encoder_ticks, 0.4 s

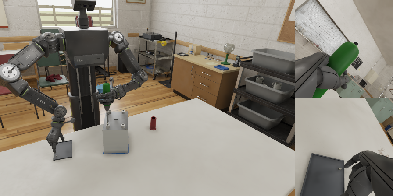R joints 63 53 -123 106 23 -64 135, 377 -289 45, -12 12 -98, 70 -70 -17, 48, tips 13 -2 103, 12 80 105, 5 36 62, -8 34 55, -18 33 50. L joints 30 25 -61 103 97 15 22, 500 -88 370, 11 -99 11, -96 -13 -23, 0, tips 13 -46 102, 17 -62 104, 3 -37 104, -10 -50 102, -24 -50 91. Torso joints 856. Base. Camera 1340 -369 791, -74 51 -44, 54 84 5
2766,2648,651,3255,2309,1320,3586,48,13,-2,103,12,80,105,5,36,62,-8,34,55,-18,33,50,2387,2333,1359,3215,3148,2218,2298,0,13,-46,102,17,-62,104,3,-37,104,-10,-50,102,-24,-50,91,856,0,0,2048

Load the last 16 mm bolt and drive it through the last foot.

2765,2648,651,3255,2308,1320,3586,48,13,-2,103,12,80,105,5,36,62,-8,34,54,-18,33,50,2383,2331,1352,3198,3084,2223,2356,0,14,-70,88,17,-57,105,5,-26,98,-10,-50,102,-23,-49,91,856,0,0,2048
